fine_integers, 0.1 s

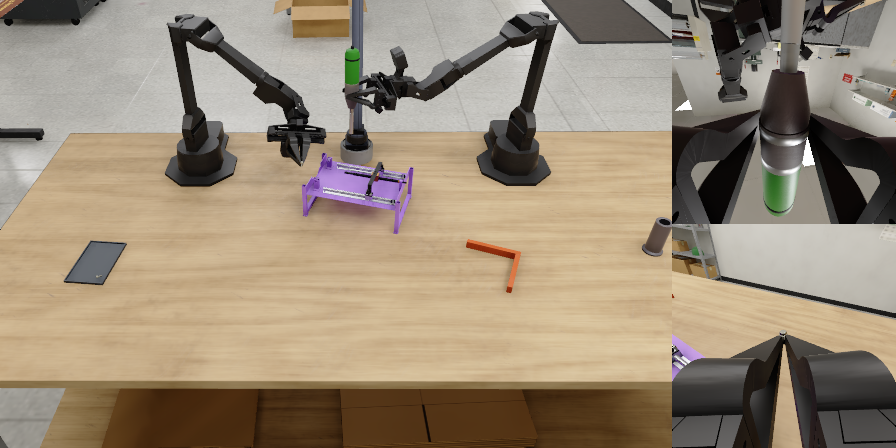R 311 -147 179, 93 15 -33, 22 -96 19, 2. L 182 -26 305, 24 -97 10, 97 24 0, 36. Camera 1519 -42 956, -78 -1 -63, -1 100 -1
31143,-14717,17864,25066,4575,18003,187,18190,-2647,30519,9688,12290,-10643,3623

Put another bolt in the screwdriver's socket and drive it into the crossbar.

27318,-11893,17925,25405,6013,19424,0,18186,-2645,30519,9706,12307,-10644,2605
